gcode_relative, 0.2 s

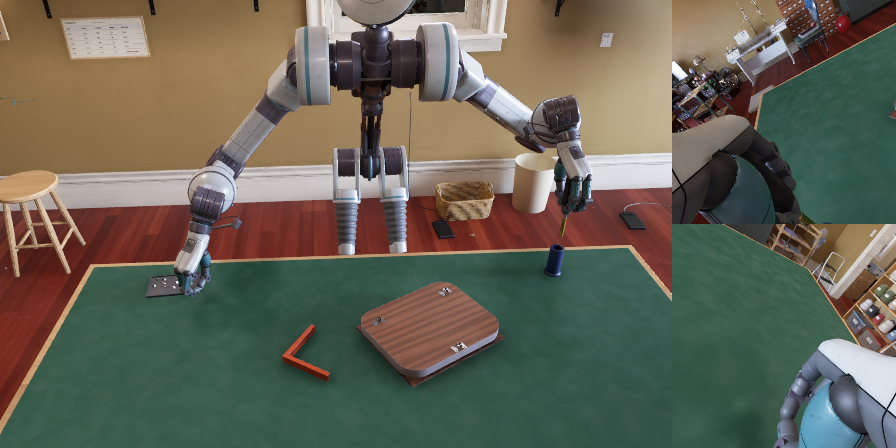R 528 -536 789, -2 0 -100, 85 -53 -2, 0, tips 24 48 132, 28 68 135, 9 56 79. L 461 504 996, 4 1 -100, -96 -27 -4, 23, tips 21 -36 153, 33 -80 155, 8 -79 154. Base. Camera 1793 -144 1795, -85 0 -53, 2 100 -3

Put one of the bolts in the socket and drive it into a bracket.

T1 G91 G1 X4.7 Y16.1 Z-4.5 A-0.1 B-0.9 C7.9 S0.0
T2 G91 G1 X0.0 Y0.0 Z0.0 A0.0 B0.0 C0.0 S7.9
